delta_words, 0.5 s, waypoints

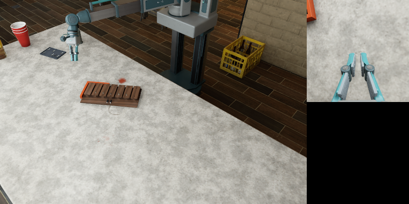R -489 869 1333, -2 88 -47, -95 13 28, 10. Base. Camera 936, 0 68 73, 100 0 0

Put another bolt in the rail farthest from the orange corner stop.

R left 156 down 14 away 139 tipaway 24 cw 5 tipright 4
